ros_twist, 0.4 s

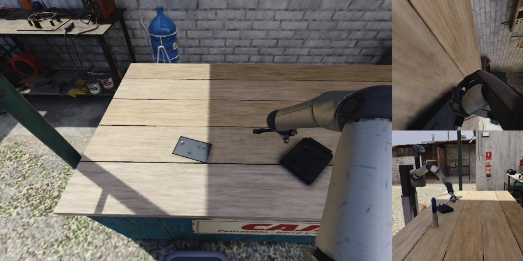R 543 -377 51, -26 -41 -88, 85 -53 0, 0, tips 15 33 90, 16 45 91, 6 38 55, -8 35 49. Base. Head 0 50. Camera 128 -2 605, 64 0 -77, 0 -100 0

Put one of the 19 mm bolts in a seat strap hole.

twist: {linear: {x: 0.022, y: -0.163, z: 0.014}, angular: {x: -0.19, y: 0.09, z: 0.27}}
gripper: {position: 0.000}
thumb: {thumb_x: 0.000, thumb_y: 0.000, thumb_z: 0.000}
index: {index_x: 0.000, index_y: 0.000, index_z: 0.000}
middle: {middle_x: 0.000, middle_y: 0.000, middle_z: 0.000}
ring: {ring_x: 0.000, ring_y: 0.000, ring_z: 0.000}
cmd_vel: {linear: {x: 0.000, y: 0.000}, angular: {z: 0.000}}
head: {pan: 0.00, tilt: 0.00}
